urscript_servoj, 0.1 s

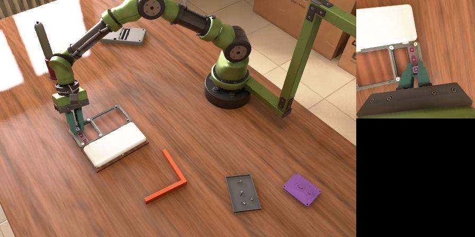R joints 28 51 7 73 2 66 35, 519 -145 33, 16 34 -93, 99 -1 17, 16. Camera 687 625 912, -39 -52 -76, -80 59 0
servoj([0.4954, 0.8985, 0.1165, 1.2779, 0.0412, 1.1582, 0.6069])
rq_move(212)

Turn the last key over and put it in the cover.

servoj([0.4974, 0.9015, 0.1168, 1.2793, 0.0428, 1.1542, 0.6051])
rq_move(223)
